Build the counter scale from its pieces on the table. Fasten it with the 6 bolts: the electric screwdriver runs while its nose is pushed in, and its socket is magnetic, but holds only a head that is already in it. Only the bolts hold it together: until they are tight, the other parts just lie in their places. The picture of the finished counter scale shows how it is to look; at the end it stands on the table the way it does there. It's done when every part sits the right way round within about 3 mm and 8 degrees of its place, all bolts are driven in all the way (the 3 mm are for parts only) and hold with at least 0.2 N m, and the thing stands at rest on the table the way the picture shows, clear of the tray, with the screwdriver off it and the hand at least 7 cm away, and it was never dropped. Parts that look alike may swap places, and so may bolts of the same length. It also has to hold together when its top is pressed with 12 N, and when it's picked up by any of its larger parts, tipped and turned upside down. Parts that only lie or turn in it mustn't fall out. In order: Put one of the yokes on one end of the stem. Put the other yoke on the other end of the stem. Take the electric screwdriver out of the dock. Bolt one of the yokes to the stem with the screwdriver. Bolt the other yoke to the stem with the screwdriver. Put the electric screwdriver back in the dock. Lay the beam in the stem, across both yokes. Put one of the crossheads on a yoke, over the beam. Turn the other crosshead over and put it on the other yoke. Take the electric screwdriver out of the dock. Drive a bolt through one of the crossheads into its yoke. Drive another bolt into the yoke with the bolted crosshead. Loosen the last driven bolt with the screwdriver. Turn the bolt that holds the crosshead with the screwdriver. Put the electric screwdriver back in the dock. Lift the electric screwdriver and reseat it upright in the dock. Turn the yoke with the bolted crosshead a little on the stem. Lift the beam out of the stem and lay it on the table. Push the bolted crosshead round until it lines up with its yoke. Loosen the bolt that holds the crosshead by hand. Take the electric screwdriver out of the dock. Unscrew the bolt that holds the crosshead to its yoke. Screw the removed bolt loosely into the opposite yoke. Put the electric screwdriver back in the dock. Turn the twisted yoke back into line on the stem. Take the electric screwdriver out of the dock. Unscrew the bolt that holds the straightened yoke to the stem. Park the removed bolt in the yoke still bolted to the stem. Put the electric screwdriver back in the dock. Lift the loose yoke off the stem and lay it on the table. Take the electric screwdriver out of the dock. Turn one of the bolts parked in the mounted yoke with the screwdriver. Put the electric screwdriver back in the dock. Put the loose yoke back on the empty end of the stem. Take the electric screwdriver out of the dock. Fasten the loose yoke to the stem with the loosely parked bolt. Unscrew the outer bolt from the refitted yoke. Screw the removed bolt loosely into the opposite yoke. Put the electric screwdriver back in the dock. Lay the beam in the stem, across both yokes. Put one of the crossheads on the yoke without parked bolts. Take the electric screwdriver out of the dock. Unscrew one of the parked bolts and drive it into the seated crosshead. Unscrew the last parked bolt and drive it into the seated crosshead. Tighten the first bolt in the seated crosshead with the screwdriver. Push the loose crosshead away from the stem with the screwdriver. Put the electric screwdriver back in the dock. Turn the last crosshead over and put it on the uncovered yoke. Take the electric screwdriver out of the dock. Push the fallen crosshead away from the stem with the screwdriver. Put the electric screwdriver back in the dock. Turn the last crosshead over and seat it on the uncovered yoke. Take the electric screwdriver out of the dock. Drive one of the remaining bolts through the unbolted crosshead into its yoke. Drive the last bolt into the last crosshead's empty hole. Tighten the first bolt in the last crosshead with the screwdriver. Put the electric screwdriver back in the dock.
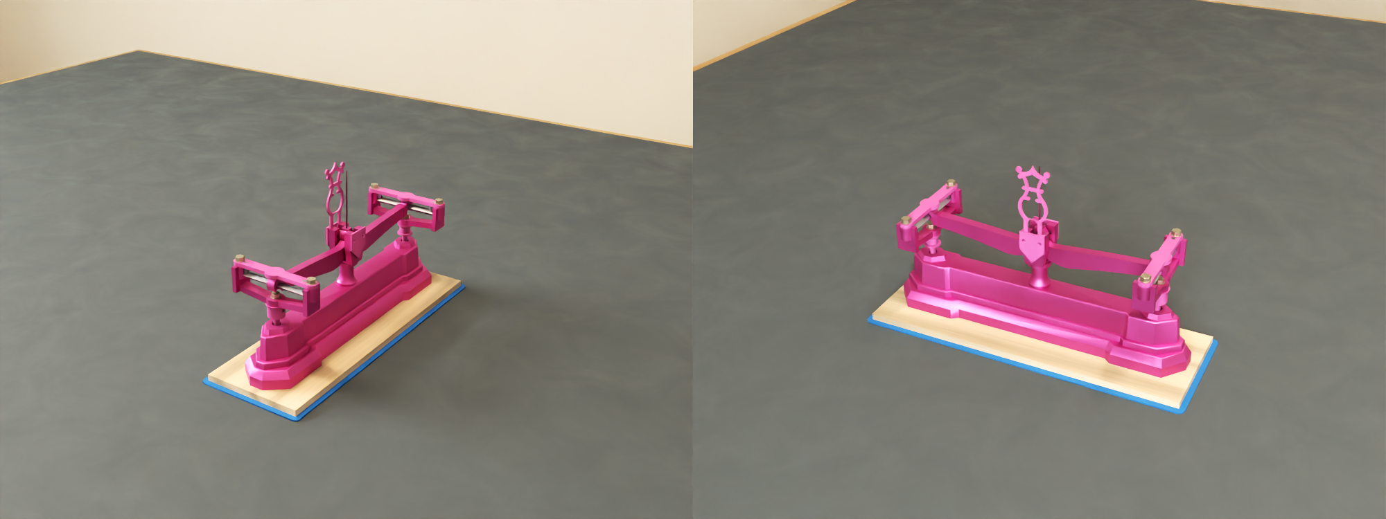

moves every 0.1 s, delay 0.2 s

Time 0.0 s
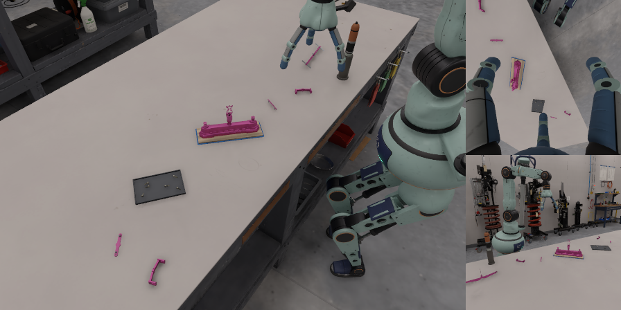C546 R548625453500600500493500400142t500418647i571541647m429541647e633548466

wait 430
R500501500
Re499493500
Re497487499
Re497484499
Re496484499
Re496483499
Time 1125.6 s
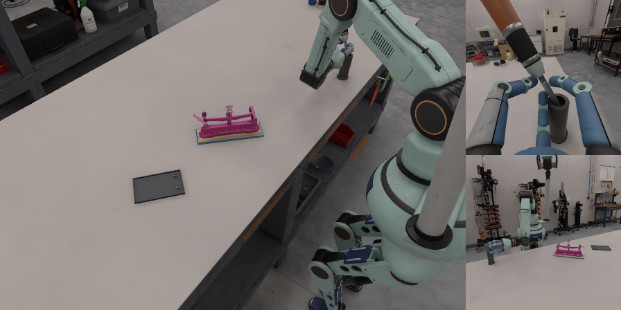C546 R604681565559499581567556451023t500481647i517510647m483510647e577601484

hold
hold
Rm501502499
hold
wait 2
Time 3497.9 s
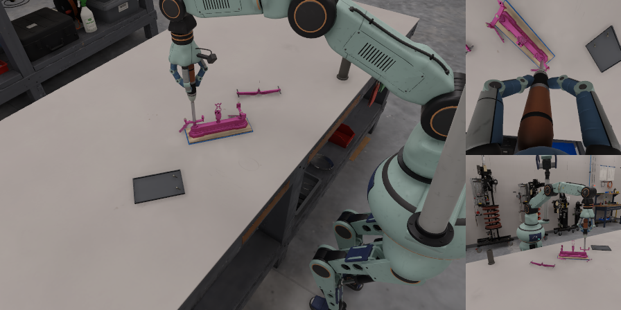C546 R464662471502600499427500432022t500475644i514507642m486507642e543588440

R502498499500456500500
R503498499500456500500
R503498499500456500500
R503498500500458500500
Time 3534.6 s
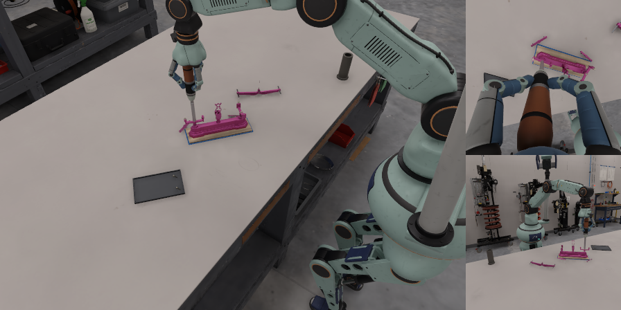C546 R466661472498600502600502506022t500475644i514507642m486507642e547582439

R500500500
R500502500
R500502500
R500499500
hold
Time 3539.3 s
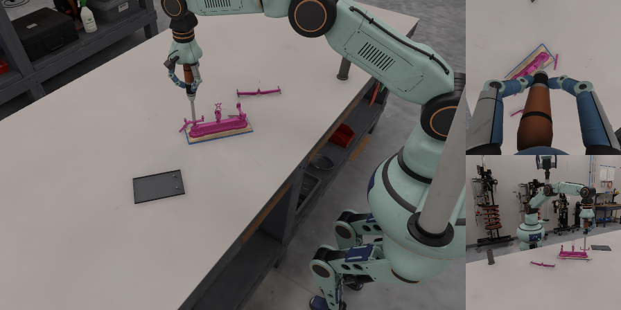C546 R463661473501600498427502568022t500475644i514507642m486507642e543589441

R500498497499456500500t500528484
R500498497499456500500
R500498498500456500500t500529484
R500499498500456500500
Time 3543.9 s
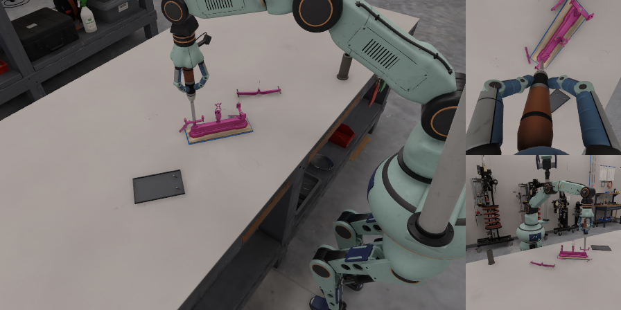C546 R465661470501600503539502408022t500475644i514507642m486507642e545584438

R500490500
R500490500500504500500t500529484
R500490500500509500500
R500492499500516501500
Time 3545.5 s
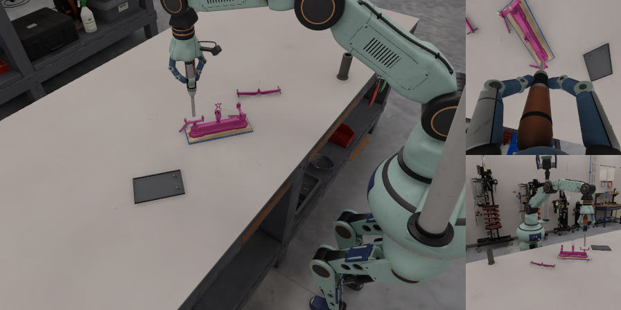C546 R464656470500600502423502436022t500475644i514507642m486507642e545583438

R500500501500533501500
R499500501500533501500t500528484
R500500500500533501500
R500500500499532501500
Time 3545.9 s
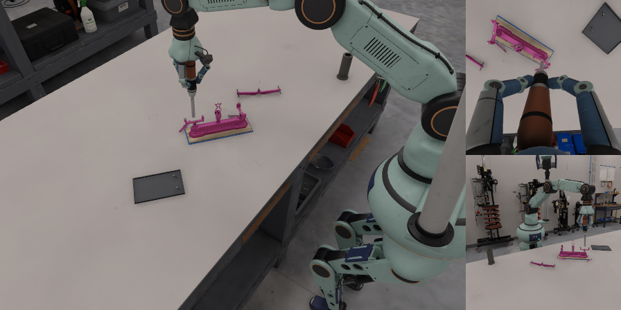C546 R464657470499600502402499482022t500475644i514507642m486507642e546583438

R500499501499532501500
R500500501500533501500
R500500501500533501500
R501500501499532501500t500529484
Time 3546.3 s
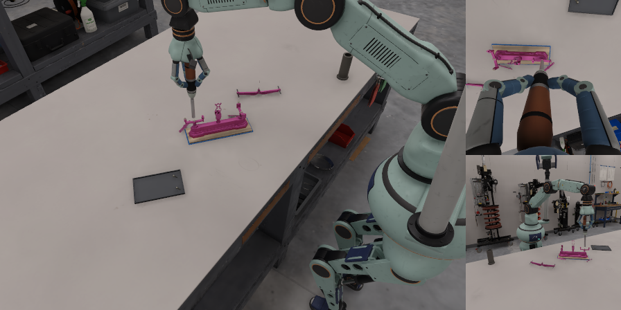C546 R464657470499600502403498526022t500475644i514507642m486507642e546583438

R501500501499533501500
R501500501499533501500t500528484
R501500501499532501500
R501500502500533501500
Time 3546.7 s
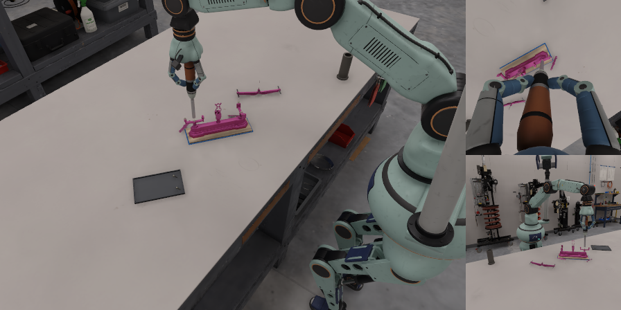C546 R464658471498600502432498574022t500475644i514507642m486507642e546583438

R500500501500533501500t500529484
R500500500499533501500
R501500500499532501500t500528484
R502500501499532501500
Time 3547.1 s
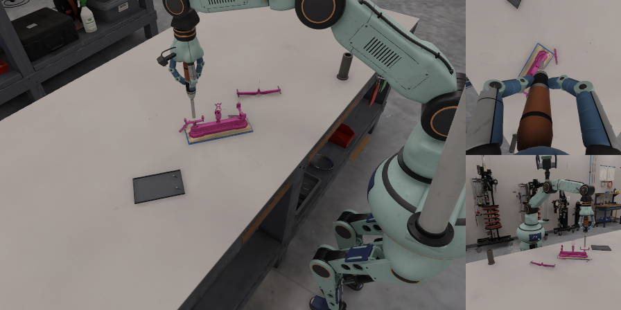C546 R464658471498600502471497596022t500475644i514507642m486507642e546582438

R502500501499533501500
R501500501499533501500
R501500500499533501500t500529484
R502500500499532501500
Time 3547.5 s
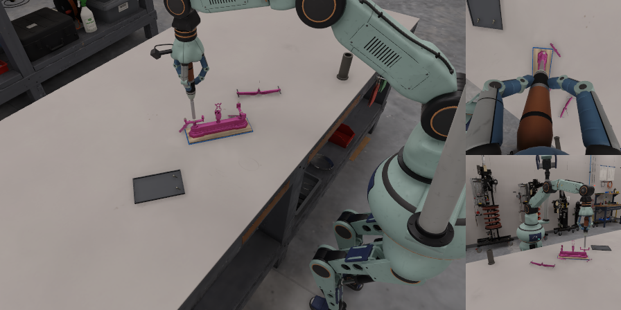C546 R465659472498600502527499596022t500475644i514507642m486507642e546582439

R502499500499532501500
R502499500499533501500t500528484
R501500500499533500500
R501500500499532500500
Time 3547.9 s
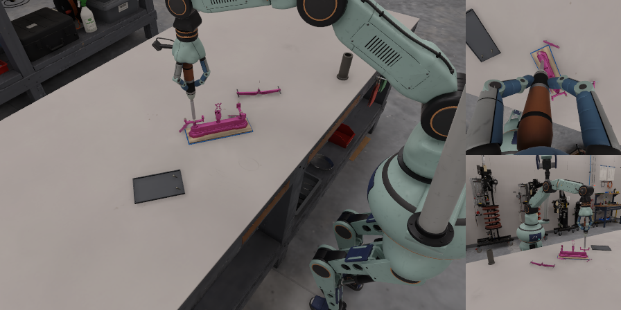C546 R466659472497600502570501572022t500475644i514507642m486507642e547581439

R501500500499532501500t500529484
R501500500500529501500
R501500499500524500500
R501500499499517500500t500528484
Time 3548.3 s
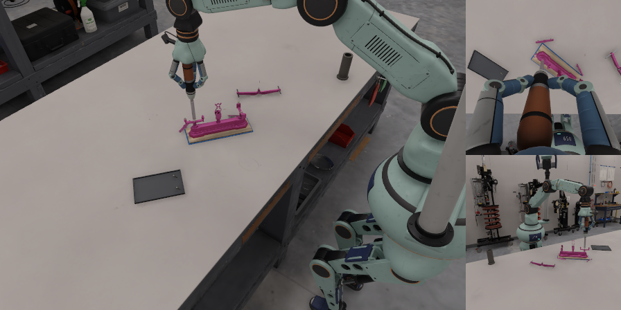C546 R466659472497600501593502535022t500475644i514507642m486507642e547581439

R500499500499511500500
R500499500500506500500
Rt500529484
hold
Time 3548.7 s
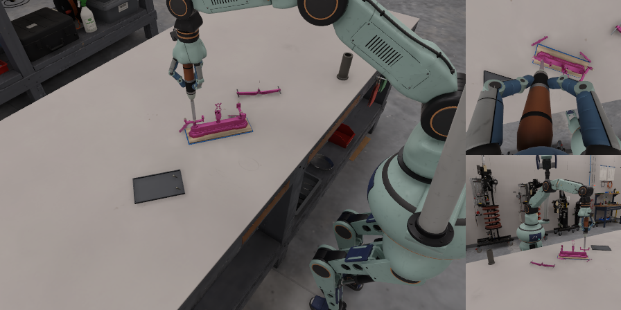C546 R466659472498600501600502508022t500475644i514507642m486507642e547581439

hold
Rt500528484
hold
hold
Rt500529484
hold
hold
Rt500528484
hold
hold
Rt500529484
hold
hold
Rt500528484
hold
hold
Rt500529484
hold
hold
Rt500528484
hold
hold
Rt500529484
hold
hold
Rt500528484
hold
hold
Rt500529484
hold
hold
Rt500528484
hold
hold
Rt500529484
hold
hold
Rt500528484
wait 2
Rt500529484
hold
R500499501
R500500501t500528484
R500501501
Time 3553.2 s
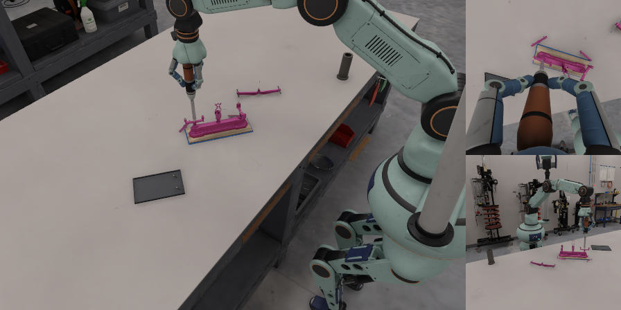C546 R466659472498600502600502506022t500475644i514507642m486507642e547581439

R500502500
R500502500t500529484
R500502500
R500502500
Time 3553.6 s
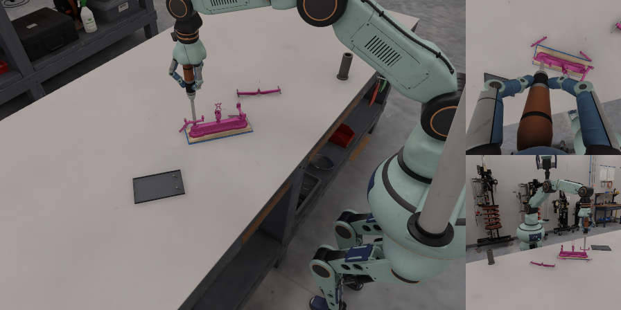C546 R466661472498600502600502506022t500475644i514507642m486507642e547581439

R500499500t500528484
Rt500528485m519484485
Rt500529484
hold
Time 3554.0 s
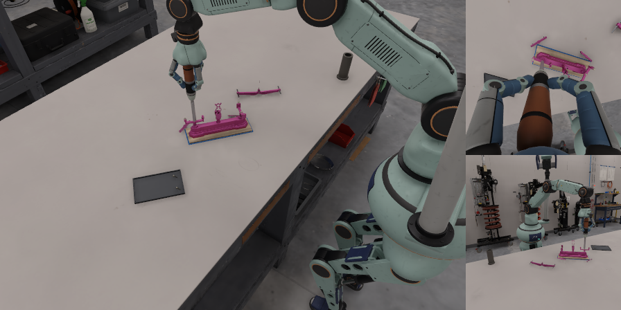C546 R466661472498600502600502506022t500475644i514507642m486507642e547582439

hold
Rt500528484
hold
Rt500529484
hold
hold
Rt500528484
hold
Rt500529484
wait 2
Rt500528484
hold
Rt500529484
hold
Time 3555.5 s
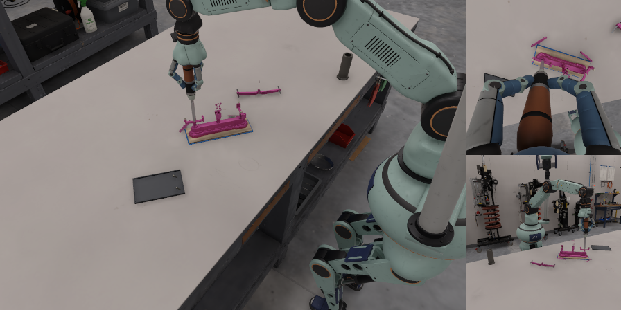C546 R466661472498600502600502506022t500475644i514507642m486507642e547582439

hold
Rt500528484
hold
Rt500529484
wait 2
Rt500528484
hold
R500498500t500529484
hold
R500498499
hold
R500500500
R500502500
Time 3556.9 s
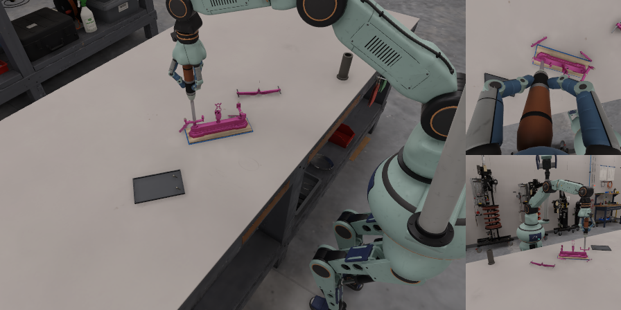C546 R466660472498600502600502506022t500475644i514507642m486507642e547581439

R500502500
R500499500t500528484
hold
Rt500529484
hold
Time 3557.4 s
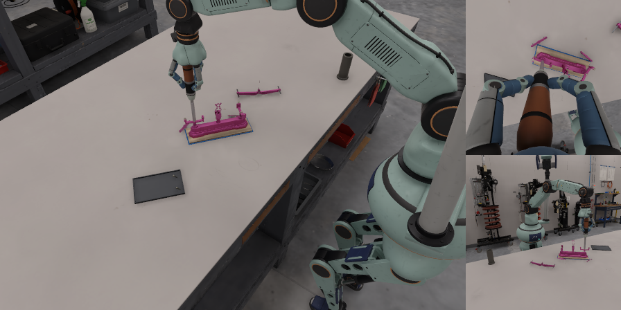C546 R466661472498600502600502506022t500475644i514507642m486507642e547582439

hold
Rt500528484
hold
Rt500529484
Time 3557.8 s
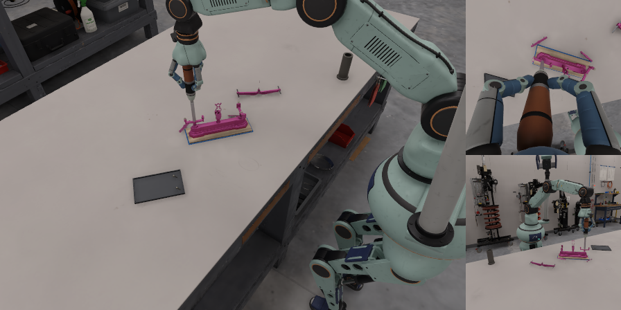C546 R466661472498600502600502506022t500475644i514507642m486507642e547582439

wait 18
R500499500500498500500
R500500500500491500500
R500500501500481500500
R500500502500469500500t500528484
R500500502500460500500
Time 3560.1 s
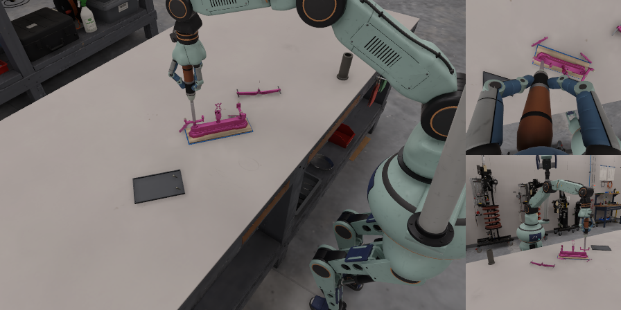C546 R466661472498600502599502512022t500475644i514507642m486507642e547582439

R499500502500457500500
R499500502500456500500
R499500501500456500500t500529484
R498500501500456500500
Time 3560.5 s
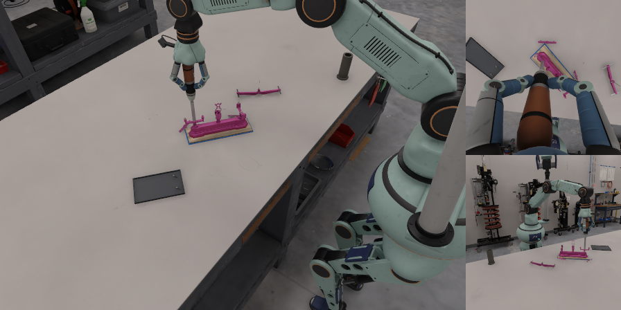C546 R465661473497600500572502569022t500475644i514507642m486507642e546583440

R498499501500456500500
R498499500500456500500
R498498500500456500500
R498498500500455500500
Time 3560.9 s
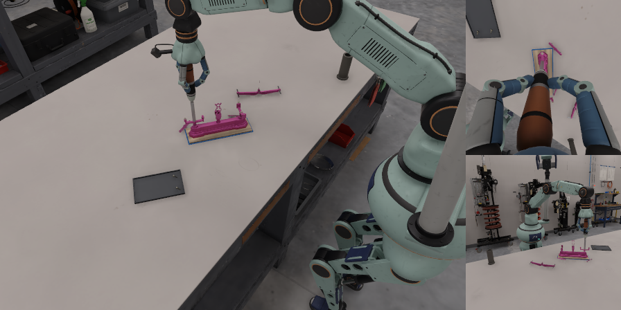C546 R465661473498600498513502599022t500475644i514507642m486507642e545586441

R498499499500455500500
R499499498500456500500
R499498498500456500500
R499498498500456500500
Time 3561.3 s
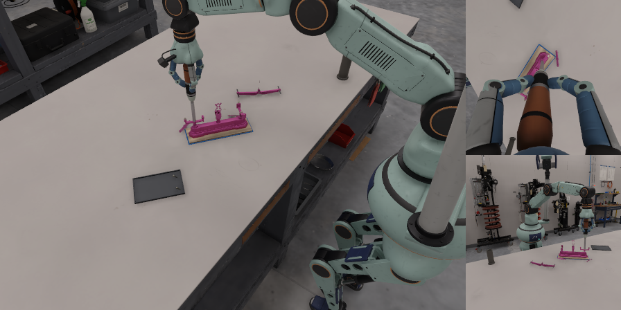C546 R464661473500600497447502585022t500475644i514507642m486507642e544588441

R499499498500456500500
R499499498500456500500
R500499498500456500500t500528484
R500499497500456500500
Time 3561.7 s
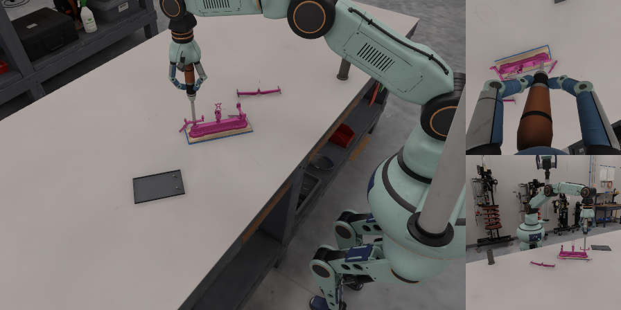C546 R463661472501600498406502533022t500475644i514507642m486507642e543590441

R500498497500455500500t500529484
R500498497500456499500
R501498498500456499500
R501498498500456500500
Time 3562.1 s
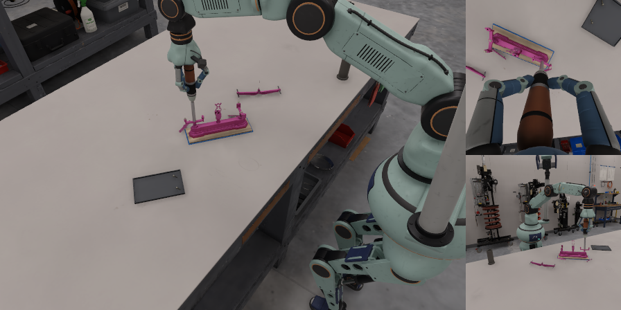C546 R463661471502600499403502474022t500475644i514507642m486507642e543590440

R502498498500456500500i480483483
R503498499500456500500t500528484
R502498499500456500500t500529484
R502499499500455500500
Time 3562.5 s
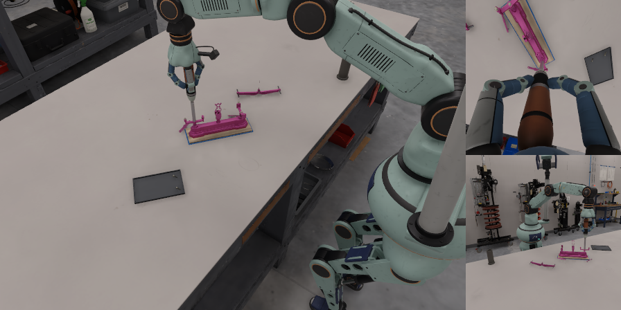C546 R464661470503600501448503415022t500475644i514507642m486507642e543588439

R502499499500455500500
R502499500500459500500t500528484
R502499500500467500500
R502499501500477500500
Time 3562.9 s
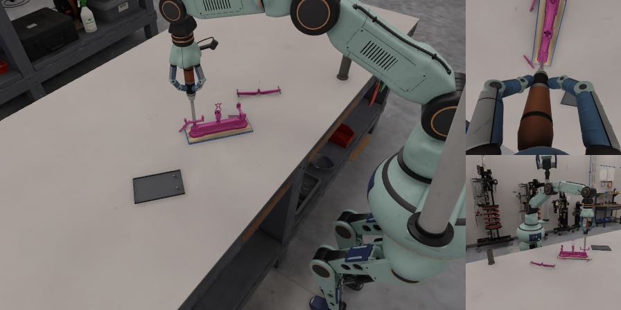C546 R465661470502600502505502400022t500475644i514507642m486507642e544586438

R501499500500489500500t500529484
R500499500500497500500
hold
hold
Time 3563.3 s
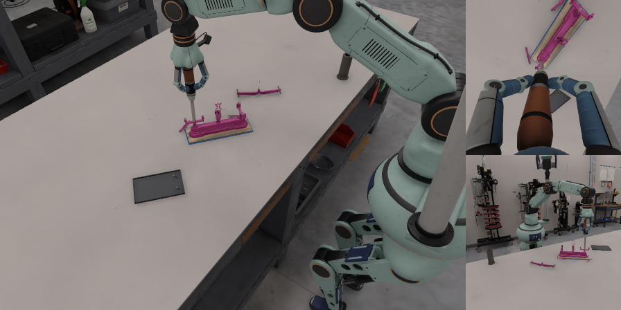C546 R465661470501600503540502408022t500475644i514507642m486507642e545584438

hold
hold
hold
hold
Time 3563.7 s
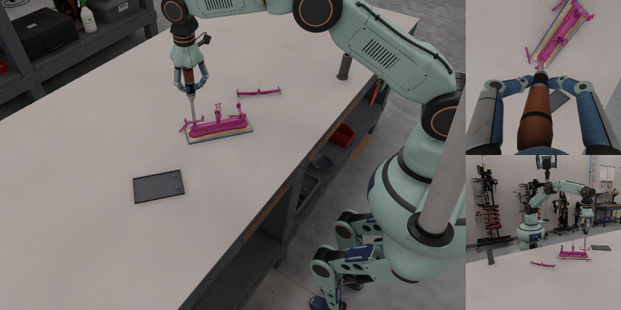C546 R465661470501600503540502408022t500475644i514507642m486507642e545584438

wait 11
Rm519483485
hold
hold
hold
hold
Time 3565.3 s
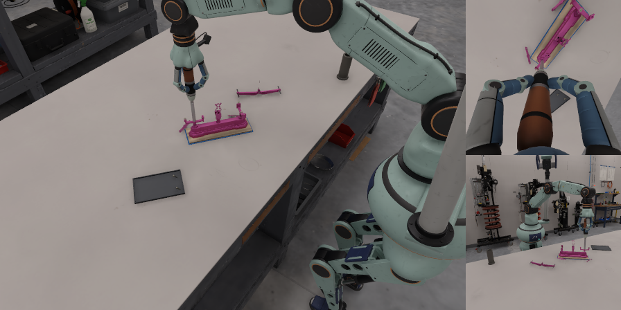C546 R465661470501600503540502408022t500475644i514507642m486507642e545584438

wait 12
R501498500
R500497500
R500495500
R500492500
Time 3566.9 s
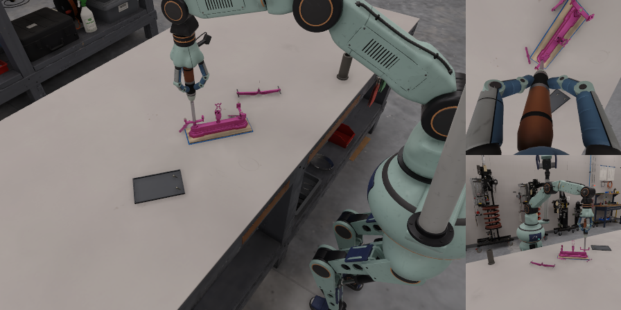C546 R465661470501600503540502408022t500475644i514507642m486507642e545584438

R500490500500502500500
R500490500500506500500
R500490499500511500500
R500492499500517501500
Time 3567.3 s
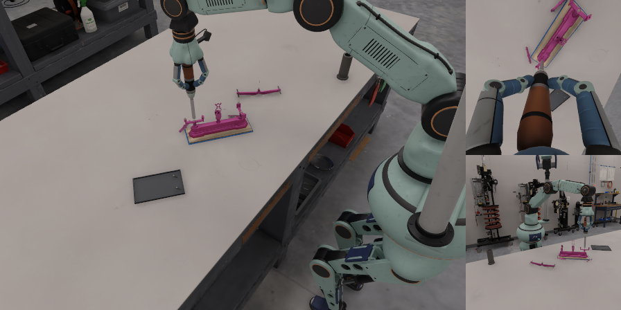C546 R465658471501600503536502407022t500475644i514507642m486507642e545583438

R500494499500523501500
R500497500500529501500
R500500500500532501500
R500501499500533501500
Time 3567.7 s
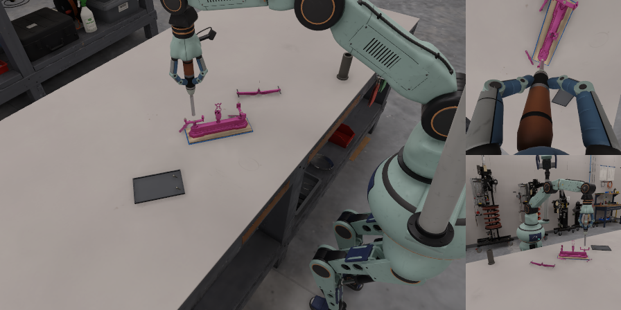C546 R465655470501600503509503400022t500475644i514507642m486507642e546583438

R500500499500532501500
R500500499500533501500
R500500500500533502500
R500500500500533502500
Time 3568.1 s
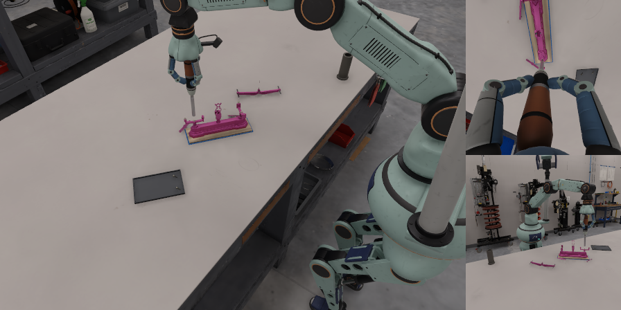C546 R465656470501600503454502411022t500475644i514507642m486507642e546583438

R500500500500533501500
R500500500499533501500
R500500500499533501500
R500500500500532501500
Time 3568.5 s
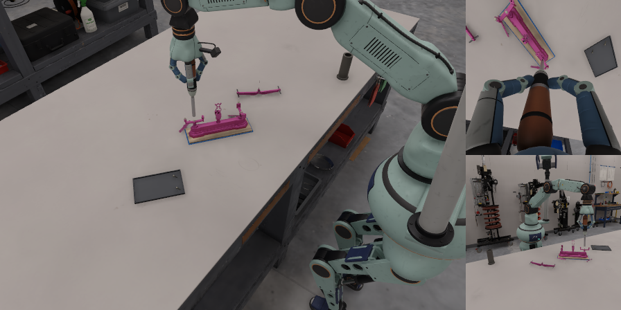C546 R465656470500600503420501440022t500475644i514507642m486507642e546582438

R499500500500532501500i481483484
R500500500500533502500
R500500500500533502500
R500500501499533501500
